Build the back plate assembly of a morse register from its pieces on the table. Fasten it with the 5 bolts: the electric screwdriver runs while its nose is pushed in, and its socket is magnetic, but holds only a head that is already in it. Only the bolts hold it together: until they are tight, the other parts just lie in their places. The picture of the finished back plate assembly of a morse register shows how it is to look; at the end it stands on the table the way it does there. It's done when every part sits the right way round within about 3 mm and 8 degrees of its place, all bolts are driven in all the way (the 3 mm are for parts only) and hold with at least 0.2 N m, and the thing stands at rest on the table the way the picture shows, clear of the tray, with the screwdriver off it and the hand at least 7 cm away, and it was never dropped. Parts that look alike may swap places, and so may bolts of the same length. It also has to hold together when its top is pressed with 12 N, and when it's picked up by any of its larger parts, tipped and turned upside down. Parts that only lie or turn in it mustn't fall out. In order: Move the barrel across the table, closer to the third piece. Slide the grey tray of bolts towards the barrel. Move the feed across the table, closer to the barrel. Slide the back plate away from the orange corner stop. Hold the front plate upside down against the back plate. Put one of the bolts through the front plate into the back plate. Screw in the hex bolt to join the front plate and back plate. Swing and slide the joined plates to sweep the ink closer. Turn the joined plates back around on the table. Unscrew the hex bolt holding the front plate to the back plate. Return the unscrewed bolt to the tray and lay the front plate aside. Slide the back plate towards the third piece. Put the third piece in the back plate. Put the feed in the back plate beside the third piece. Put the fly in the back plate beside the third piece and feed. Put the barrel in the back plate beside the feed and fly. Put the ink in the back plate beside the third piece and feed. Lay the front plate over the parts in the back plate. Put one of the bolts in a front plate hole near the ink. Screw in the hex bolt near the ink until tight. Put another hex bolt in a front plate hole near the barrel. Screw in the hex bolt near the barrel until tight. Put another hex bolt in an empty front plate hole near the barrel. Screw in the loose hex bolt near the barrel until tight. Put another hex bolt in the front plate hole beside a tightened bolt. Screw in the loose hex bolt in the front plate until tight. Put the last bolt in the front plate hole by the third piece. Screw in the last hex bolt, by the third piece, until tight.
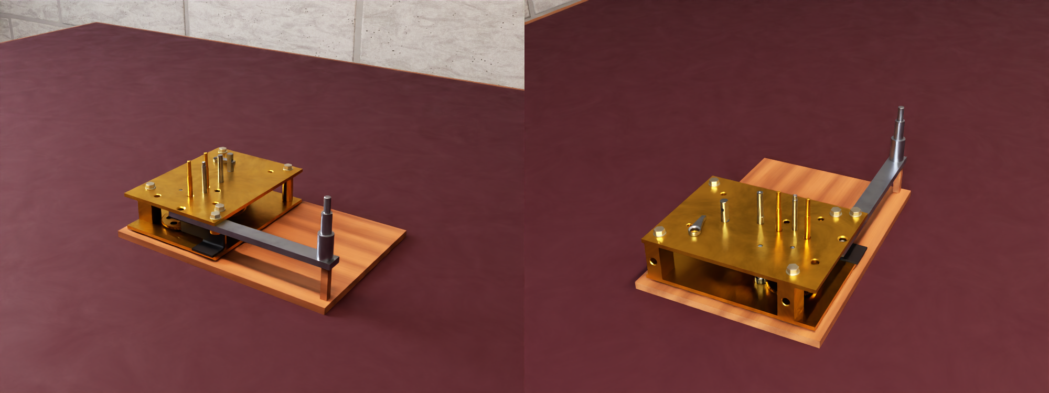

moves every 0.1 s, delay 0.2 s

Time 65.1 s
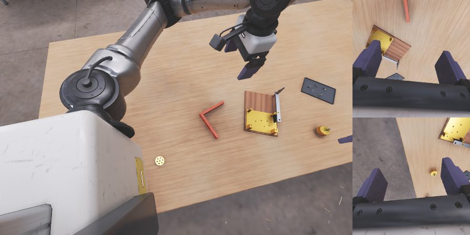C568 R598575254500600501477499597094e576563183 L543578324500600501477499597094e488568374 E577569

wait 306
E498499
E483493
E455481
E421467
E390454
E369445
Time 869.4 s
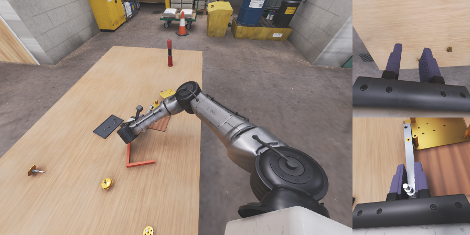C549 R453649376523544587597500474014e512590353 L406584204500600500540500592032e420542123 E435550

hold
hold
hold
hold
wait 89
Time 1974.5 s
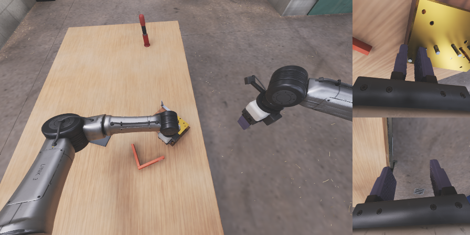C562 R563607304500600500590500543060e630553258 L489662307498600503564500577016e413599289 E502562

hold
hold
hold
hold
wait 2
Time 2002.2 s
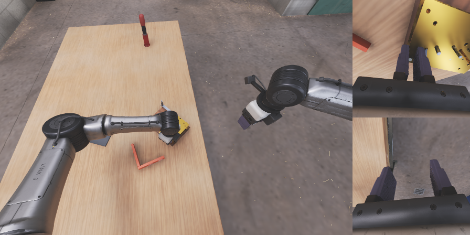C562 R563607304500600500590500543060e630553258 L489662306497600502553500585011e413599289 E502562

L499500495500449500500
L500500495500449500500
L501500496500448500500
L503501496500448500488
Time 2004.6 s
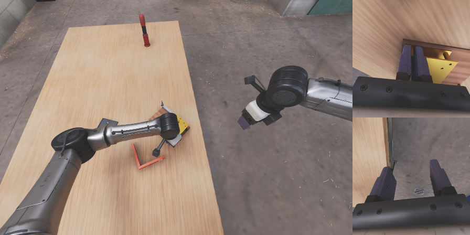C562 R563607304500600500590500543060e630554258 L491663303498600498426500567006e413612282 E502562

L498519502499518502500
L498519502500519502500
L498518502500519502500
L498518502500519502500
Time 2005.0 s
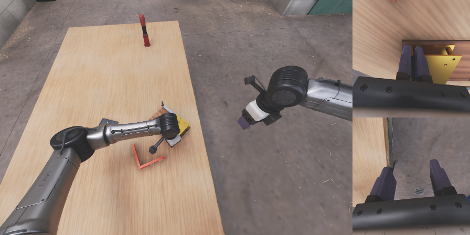C562 R563607304500600500590500543060e630554258 L490663303498600499442500581006e412611283 E502562

L498519502499519502500
L498519502499519502500
L498519502500519502500
L498518502500520502500
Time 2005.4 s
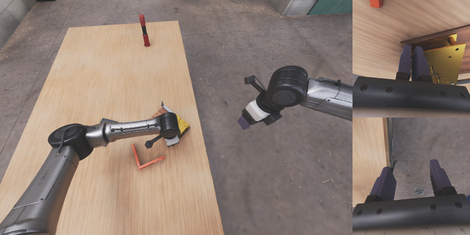C562 R563607304500600500590500543060e630554258 L490663304498600499466500594006e412608284 E502562

L498518502500520502500
L497519502500519502500
L497519502501519502500
L497519502501519502500
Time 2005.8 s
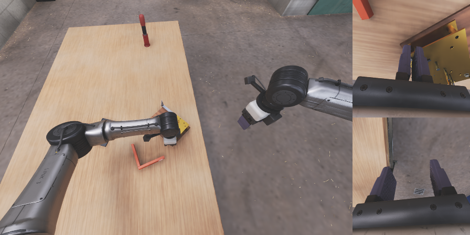C562 R563607304500600500590500543060e630554258 L490663304498600500494500600007e412606285 E502562

L497519502501519502500
L497519502500519502500
L497519503501519502500
L497519503501519503500
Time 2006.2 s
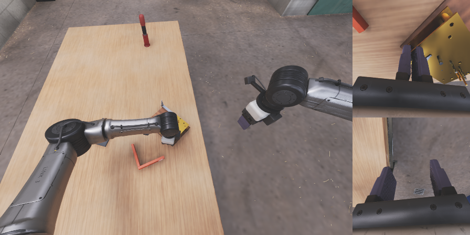C562 R563607304500600500590500543060e630553258 L490663305499600501522499598007e412604286 E502562

L497519503501519503500
L497520503501519502500
L498519503501519502500
L498519503501517502500
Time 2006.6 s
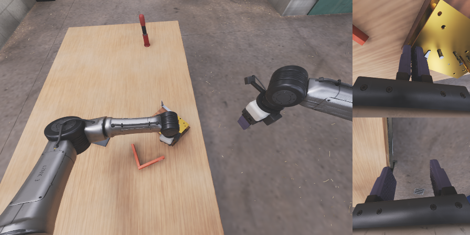C562 R563607304500600500590500543060e630553258 L490663306498600501548500588006e413602288 E502562

L498519503502511502500
hold
L497519502
hold
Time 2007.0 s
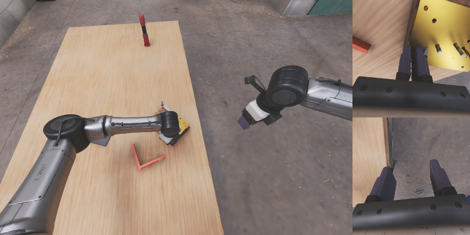C562 R563607304500600500590500543060e630553258 L490663306499600502564500577006e413600288 E502562

Le501534484
hold
hold
L498516502
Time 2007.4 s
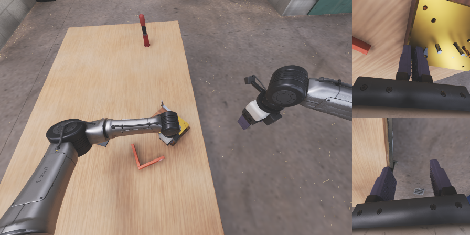C562 R563607304500600500590500543060e630553258 L490663306499600502565499576006e413604287 E502562

L498514502
L498511502
L497508501501500501514
L497506501501500501505
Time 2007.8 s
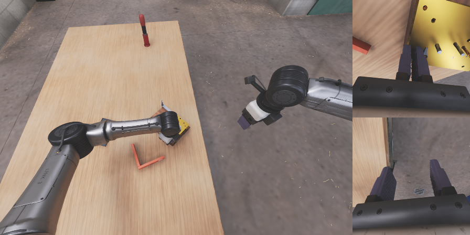C562 R563607304500600500590500543060e630553258 L490663306499600502565500576006e413607285 E502562

L498505501
L498503501
L499501500
L500501502501500501500
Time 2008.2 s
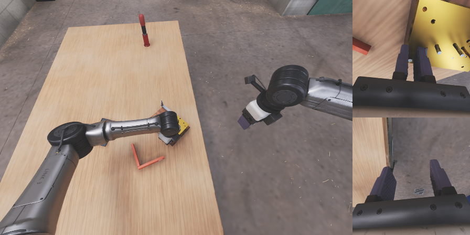C562 R563606304500600500590500543060e630553258 L490663306498600502564499576016e412607285 E502562

hold
L500501500
hold
hold
hold
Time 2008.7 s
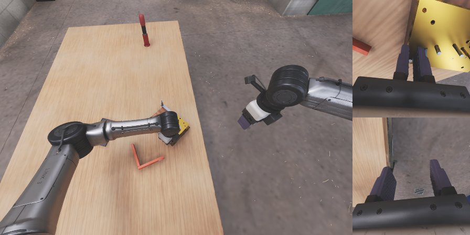C562 R563606304500600500590500543060e630553258 L490663307497600503564500576011e413607285 E502562

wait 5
L500500500500500500520
L500496500
L500491500
L499484500
L499479500
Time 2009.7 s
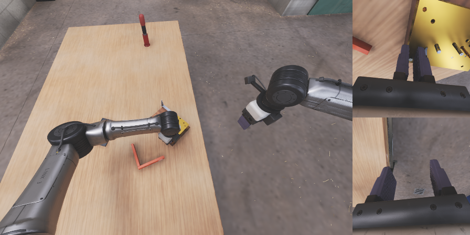C562 R563607304500600500590500543060e630553258 L490661307497600503564500576011e413606285 E502562

L499479500
L500483500
L501490500
L501496499
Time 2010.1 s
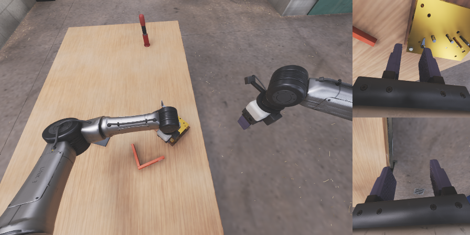C562 R563607304500600500590500543060e630553258 L489653307497600503564499576031e411603287 E502562

hold
hold
hold
hold
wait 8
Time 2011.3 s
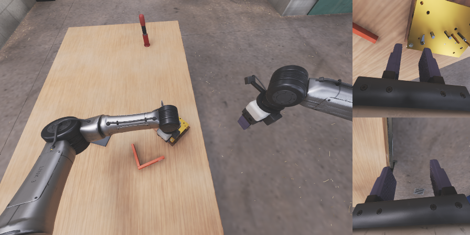C562 R563607304500600500590500543060e630553258 L489651306497600503564500576031e411602287 E502562

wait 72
L497495501501501502500
L491488501504502504500
L479484503507503507500
L465486504509505510500
L453492505511506511500
L447497505512506511500
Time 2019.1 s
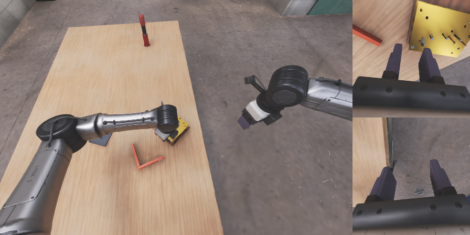C562 R563607304500600500590500543060e630553258 L485647307492599508567499575031e409598288 E502562

L445500505512505512500
L446500504512506512500
L446499504512506511500
L446499504512506511500
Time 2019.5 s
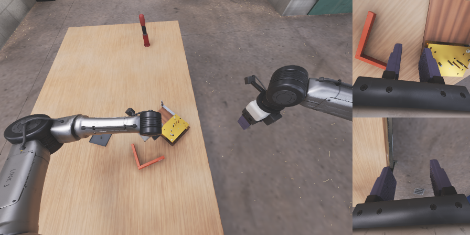C562 R563607304500600500590500543060e630553258 L464645309477594526573499569031e395592284 E502562

L446499504513505511500e465486477
L446499504514505510500
L446498505514506510500
L445499504513506510500
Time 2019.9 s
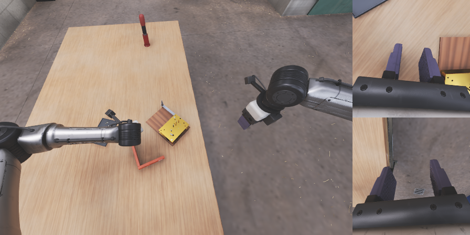C562 R563607304500600500590500543060e630553258 L440645311466582545579499562031e379587274 E502562

L445498504513506510500
L446499503513506509500
L454504502512505507500
L464513501509503506500
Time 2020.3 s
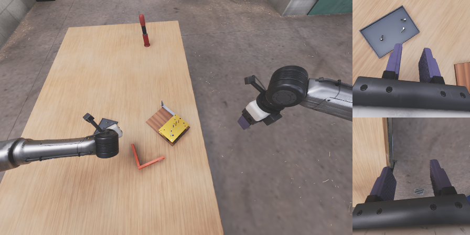C562 R563607304500600500590500543060e630553258 L417644313460566563584499554031e364583259 E502562

L474524500505502504500
L482532500e500507497
L487531500501500500500
L491524501
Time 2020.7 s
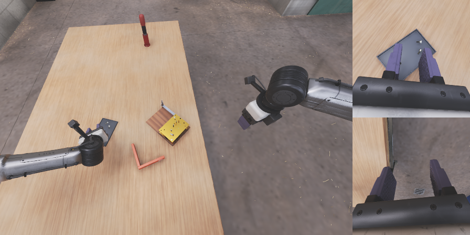C562 R563607304500600500590500543060e630553258 L400649313458553574587500549031e357583248 E502562

L495515500
L499506500
hold
hold
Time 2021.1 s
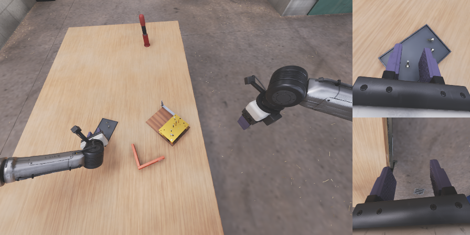C562 R563607304500600500590500543060e630553258 L396660313458552574587500549031e358586249 E502562

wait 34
L500500500500500500482
L500504500
L500510500500499500500
L501513499500498500500
